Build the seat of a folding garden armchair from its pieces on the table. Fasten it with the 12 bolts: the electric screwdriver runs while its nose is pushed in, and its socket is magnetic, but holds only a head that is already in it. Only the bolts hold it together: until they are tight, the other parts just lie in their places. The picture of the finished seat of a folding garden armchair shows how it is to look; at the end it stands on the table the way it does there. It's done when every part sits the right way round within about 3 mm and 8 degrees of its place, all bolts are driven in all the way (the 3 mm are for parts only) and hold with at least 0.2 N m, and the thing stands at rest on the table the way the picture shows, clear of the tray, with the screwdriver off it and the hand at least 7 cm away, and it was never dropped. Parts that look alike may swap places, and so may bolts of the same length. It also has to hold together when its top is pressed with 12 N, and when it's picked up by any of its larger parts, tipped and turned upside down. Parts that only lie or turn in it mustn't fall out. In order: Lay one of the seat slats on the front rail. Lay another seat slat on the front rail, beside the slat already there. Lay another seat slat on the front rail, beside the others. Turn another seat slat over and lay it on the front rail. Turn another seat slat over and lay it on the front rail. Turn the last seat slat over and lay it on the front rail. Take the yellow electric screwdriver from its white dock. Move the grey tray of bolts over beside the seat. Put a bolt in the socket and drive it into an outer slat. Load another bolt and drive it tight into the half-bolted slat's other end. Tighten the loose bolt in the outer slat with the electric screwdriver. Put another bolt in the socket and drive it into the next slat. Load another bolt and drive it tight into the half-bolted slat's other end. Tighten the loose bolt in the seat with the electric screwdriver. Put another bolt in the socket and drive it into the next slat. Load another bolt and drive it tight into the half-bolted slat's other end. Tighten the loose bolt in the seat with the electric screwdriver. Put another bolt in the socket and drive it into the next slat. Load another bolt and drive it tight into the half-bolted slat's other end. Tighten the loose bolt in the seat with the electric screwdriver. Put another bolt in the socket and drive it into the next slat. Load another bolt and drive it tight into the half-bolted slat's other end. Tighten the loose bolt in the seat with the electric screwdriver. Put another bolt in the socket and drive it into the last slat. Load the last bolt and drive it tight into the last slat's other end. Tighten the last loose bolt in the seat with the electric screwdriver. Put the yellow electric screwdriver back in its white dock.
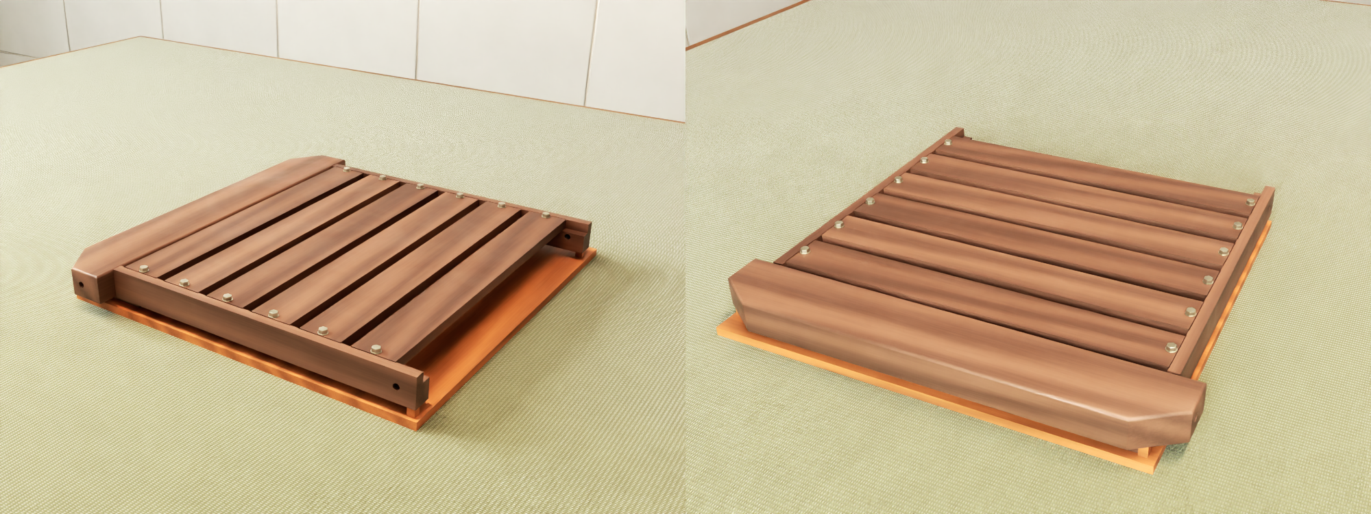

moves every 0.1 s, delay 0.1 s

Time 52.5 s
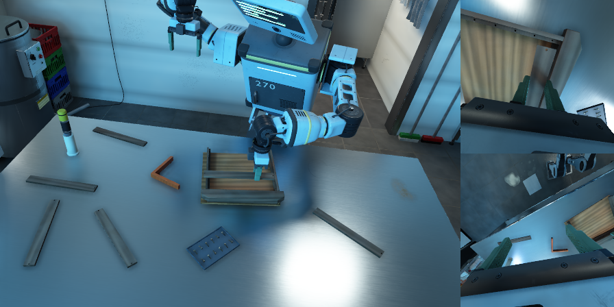C539 R464644585500600500593500464110e441615654 L541717485499600500503500400030e616661503

hold
hold
hold
hold
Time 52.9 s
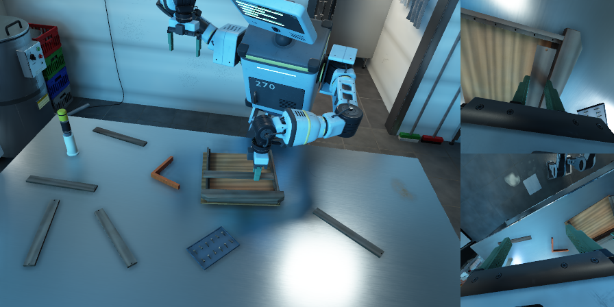C539 R464644585500600500593500464110e441615654 L541717485499600500503500400030e616661503

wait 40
L502504500500500501500
L505509500500500502500
L508514500500500502500
L508517501499500503500
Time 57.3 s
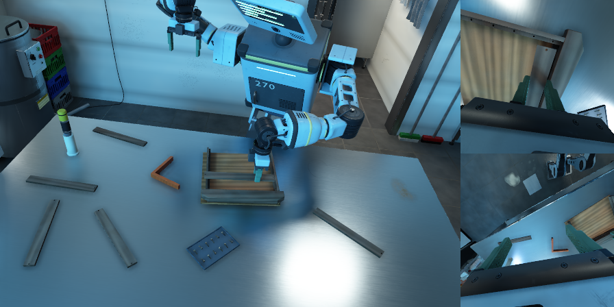C539 R464644585500600500593500464110e441615654 L543720485497600500503500400030e619663503

L507516501
L504511500500500502500
L502507500
L501506500
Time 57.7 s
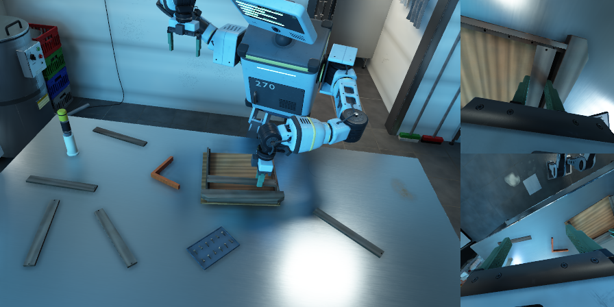C539 R464644585500600500593500464110e441615654 L545726485494600500503500400030e623666503

L502504500
L503502500
L503501500
L502501500500500499500
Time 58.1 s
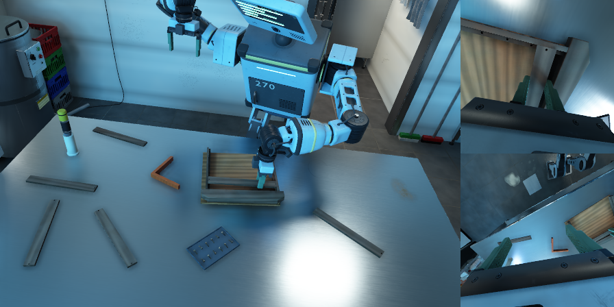C539 R464644586500600500593500464110e441615654 L546727485494600500503500400030e623667503

L501502500500500498500
L501503500500500497500
L501504500500500497500
L501504500500500497500
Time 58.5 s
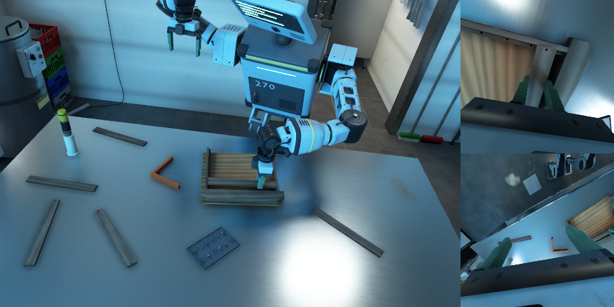C539 R464644586500600500593500464110e441615654 L546728485497600500503500400030e621667503

hold
hold
hold
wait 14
L501501500500500500515
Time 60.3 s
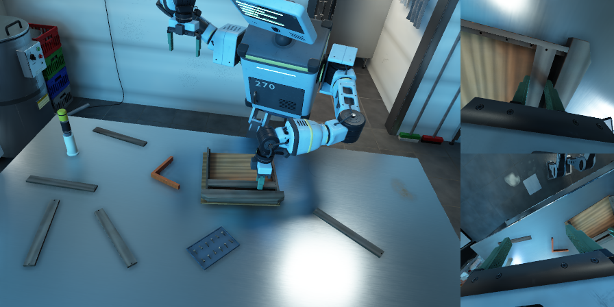C539 R464644586500600500593500464110e441615654 L546728485499600500503500400030e621667504

L501501500500500500506
hold
hold
hold
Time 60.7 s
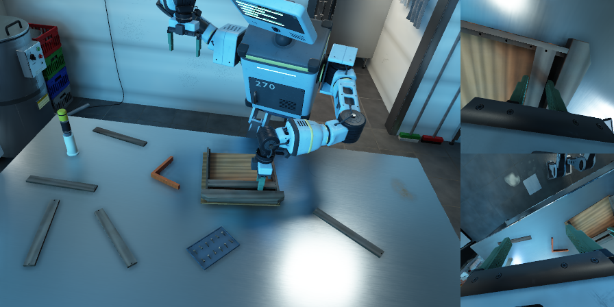C539 R464644586500600500593500464110e441615654 L546729485499600500503500400036e621667504

hold
L497500500499500500500
L489499499496500500500
L480498499493500499500
L471497499490500499500
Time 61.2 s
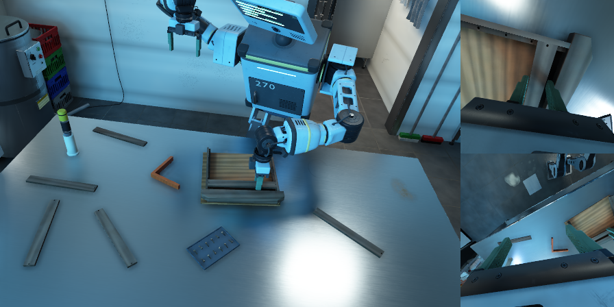C539 R464644585500600500593500464110e441615654 L542728485499600494503494400036e617667504

L468497499488500500500e470493504
L472497499489500500500
L479498498492500500500
L489499496
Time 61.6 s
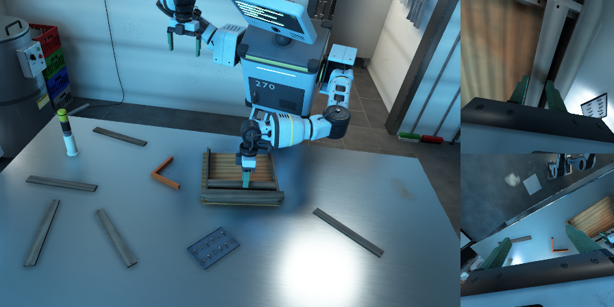C539 R464644586500600500593500464110e441615654 L530727484500598480503480402036e606665506

L497500494
L501500493
L501500493
L501500494
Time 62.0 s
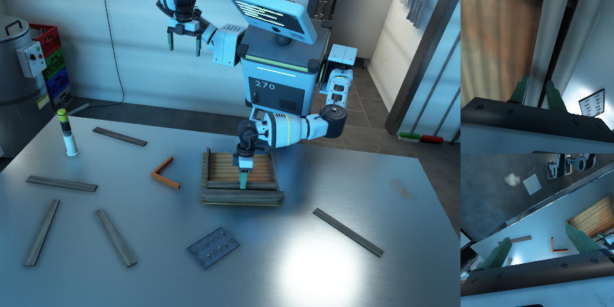C539 R464644586500600500593500464110e441615654 L529727481500598479503479402036e605665506

L500500496
hold
L500498500
L501493501
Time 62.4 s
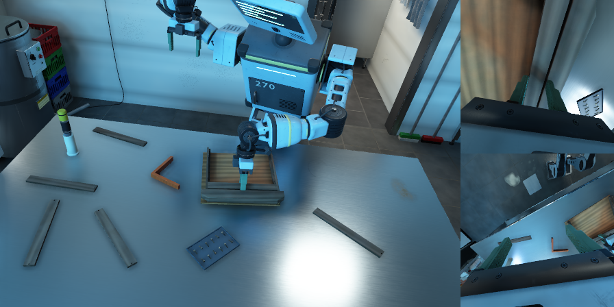C539 R464644585500600500593500464110e441615654 L529727481500598479503479402036e604665506

L504488501501500500500
L513484501505500500500
L521481501508500500500
L528478500511500500500
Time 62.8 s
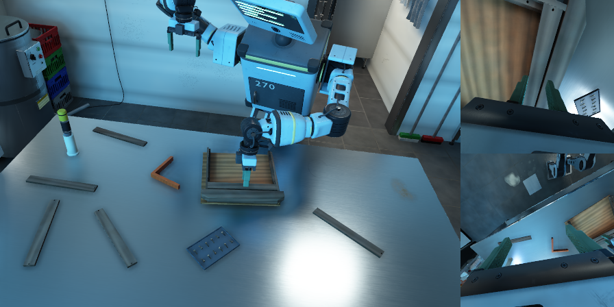C539 R464644586501600500593499464110e441615654 L534720481500599485503485401036e610662505

L529478500512500500500e526490494
L524482500510500500500
L516488500506500500500
L507494500503500500500
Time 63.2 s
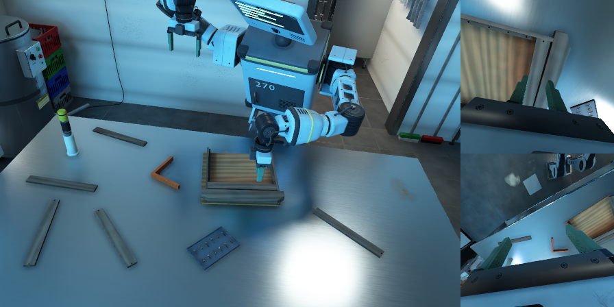C539 R464644586500600500593500464110e441615654 L544712481499600499503499400036e619659503

hold
hold
hold
hold
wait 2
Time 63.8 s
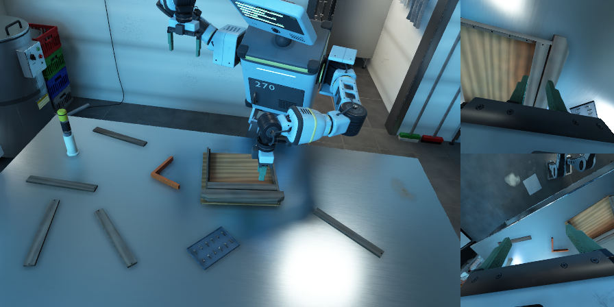C539 R464644586500600500593500464110e441615654 L545712481500600500503500400036e619659503

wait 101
R501501500500500499500
R504502498499502497500
R508505496499504493500
R513507495498506488500e496506501
R518508492498508484500
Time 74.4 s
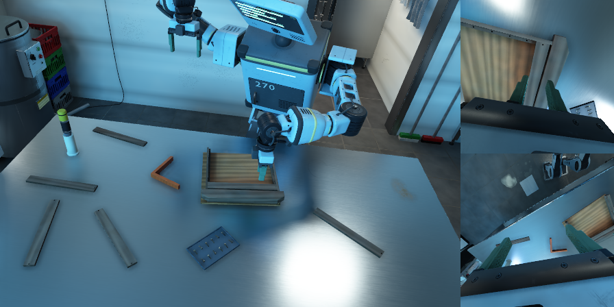C539 R468645584511599498591489459110e440617654 L545712481500600500503500400036e619659503

R522507490498510480500
R527506489499513475500e493517501
R530502487500516471500
R532497484501518467500e492522502
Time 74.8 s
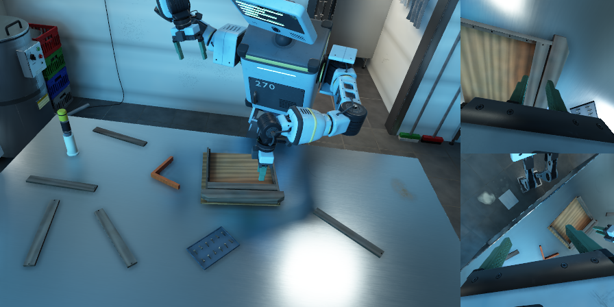C539 R477648580538592492576464446110e437624655 L545712481500600500503500400036e619659503

R532491482504520463500
R530484479508522460500
R525478476512524456500e492529500
R517472473516524453500
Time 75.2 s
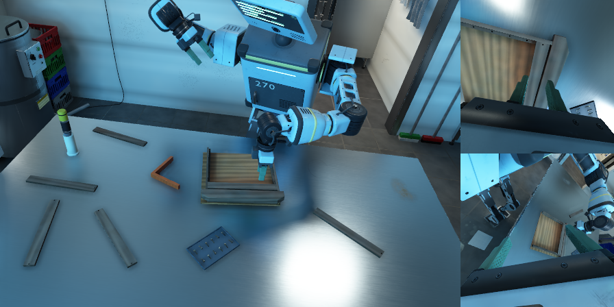C539 R491642570581554477519439423110e434634655 L545712481500600500503500400036e619658503

R507468470521524450500
R496469466526523448500
R484473463529521446500
R473480460532518445500
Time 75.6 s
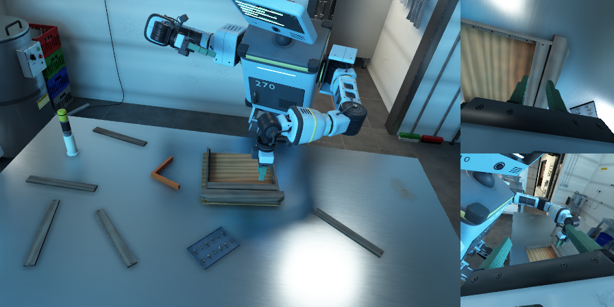C539 R492630558591505459462472412110e431649654 L545712481500600500503500400036e619658503

R464490458535515444500e499536497
R459504457537512443500 Le501501500
R457518457538509443500e502541494
R460532458539507445500
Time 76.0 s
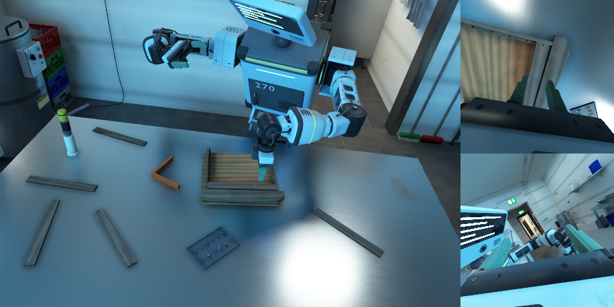C539 R476628541566465433456555428110e431663653 L545712481500600499503499400036e619658503

R466547461538504446500
R474556466537502449500
R484562471536501452500
R494565477535500455500
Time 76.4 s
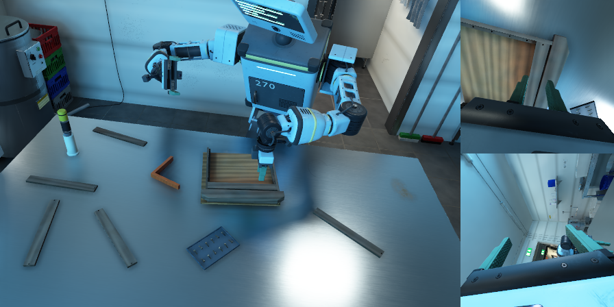C539 R462652524532472409525595480110e434677650 L545712481500600500503500400036e619658503

R503565483533498458500
R510561489530498463500
R515555494526498468500
R518548498523497472500e506519495
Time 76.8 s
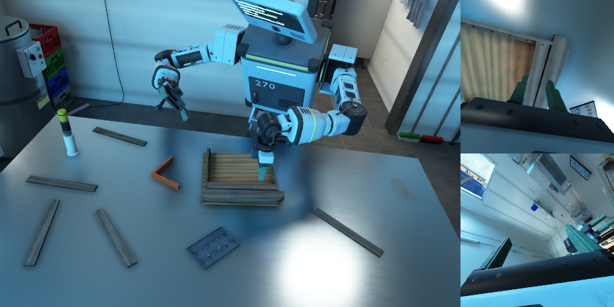C539 R464675519525495403570570515110e437687647 L545712481500600500503500400036e619658503

R519540500520497477500
R517531501517497482500
R514522502512498487500
R510515502508499492500
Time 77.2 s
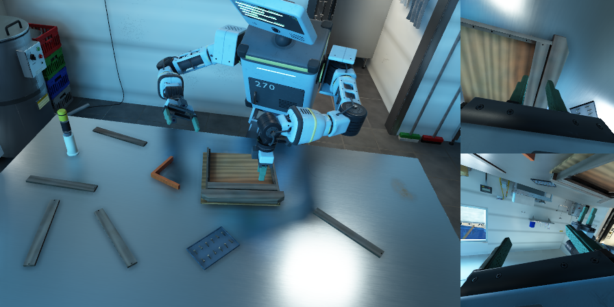C539 R472691519531512406587538533110e438692646 L545712481500600500503500400036e619659503

R506508501504499496500
hold
hold
hold
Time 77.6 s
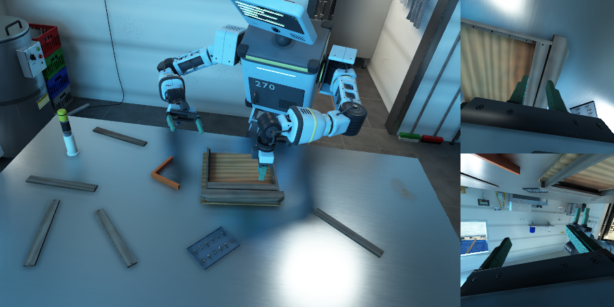C539 R474694519532515407588531536110e439692645 L545712481500600500503500400036e619659503

hold
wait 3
R499500500501500499460
R495503502506502496460
R491507503511504491460
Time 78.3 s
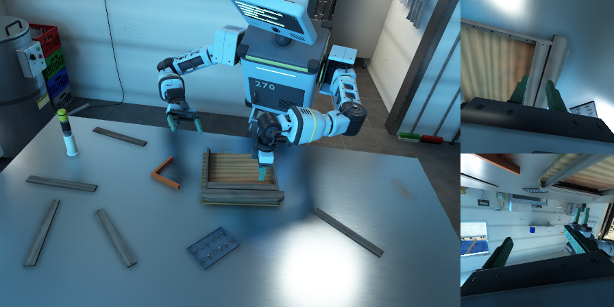C539 R473695519532518407589528536089e439692646 L545712481500600500503500400036e619659503

R487512505517506486468
R483515507522507482500
R482516508524508480500
R481515508524510480500
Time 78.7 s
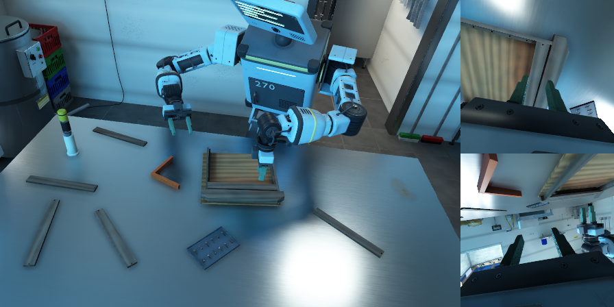C539 R467700522529537412595494529057e437689646 L545712481500600500503500400036e619659503

R481515508524512481500
R481514509524513483500
R481515509524515484500
R481515510524516484500
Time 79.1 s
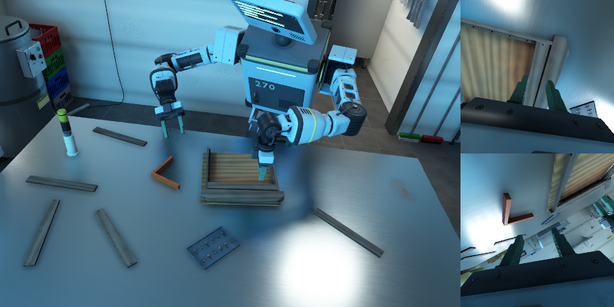C539 R458707526526558423593462503057e435686644 L545712481500600500503500400036e619659503

R481514510523518485500
R481513511523519487500
R482512511522520488500
R482510511521522489500
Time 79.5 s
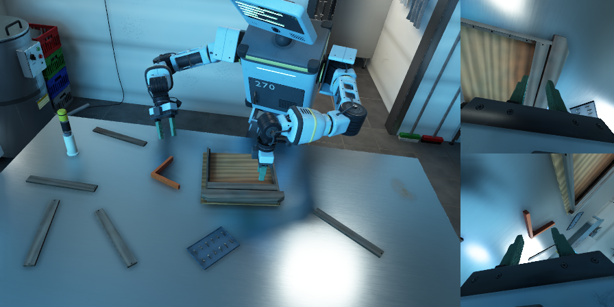C539 R451712531521577439578449463057e434684640 L545712481500600500503500400036e619659503

R482510511521524490500
R482509511520525492500
R482510511518526494500
R482511512517527495500
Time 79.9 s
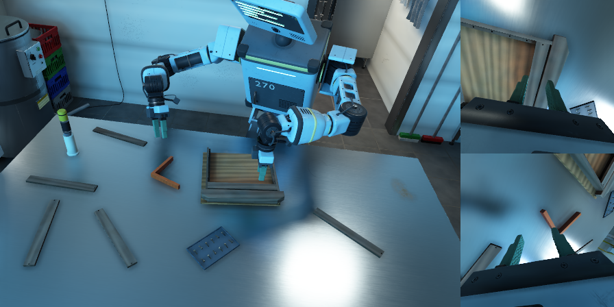C539 R442717536512591459546459421057e434684635 L545712481500600500503500400036e619659503

R482512512517528496500
R482513512516528497500
R483514512515529498500
R483514513515529499500
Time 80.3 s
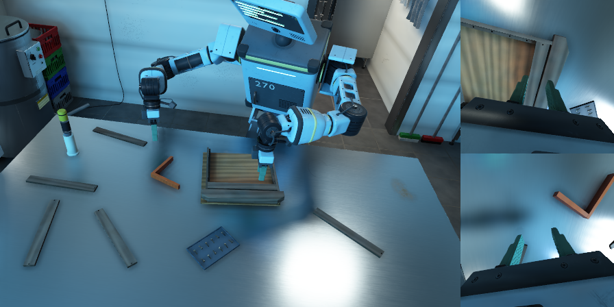C539 R435722541504597476512476404057e434686629 L545712481500600500503500400036e619659503

R483514513515529499500
R485514512514527499500
R488511510512522499500
R492508507509516500500
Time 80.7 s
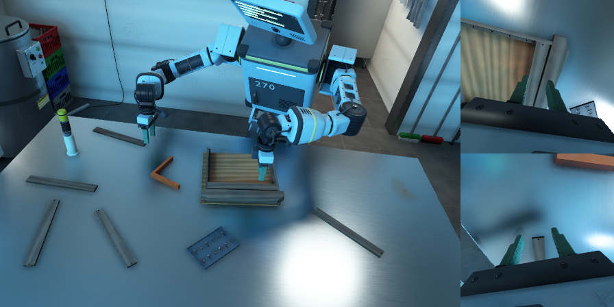C539 R429728547501600496473496404057e435688624 L545712481500600500503500400036e619659503

R495504504505508500500
R499501501
R500500500500500500500
hold
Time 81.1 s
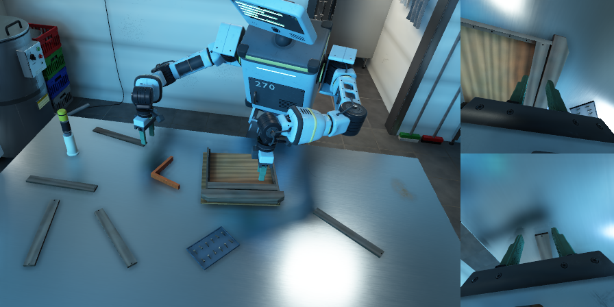C539 R428729547501600500466500406057e436688622 L545712481500600500503500400036e619659503

R500500500
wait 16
R500500500500500500491
R495501502
R487503503
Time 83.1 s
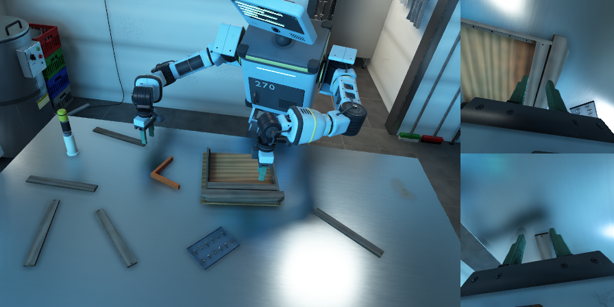C539 R427729548500600500466500406048e436688623 L545712481500600500503500400036e619659503

R479505505500501500500
R473507507
R471507508
R473507507
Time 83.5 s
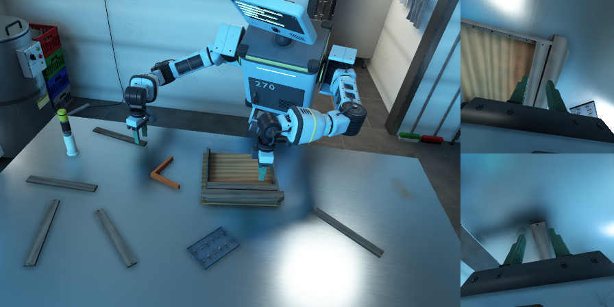C539 R417731551501600500465501406048e435687624 L545712481500600500503500400036e619659503

R480506505499501501500e498495503
R486505503
R490506503
R493507502
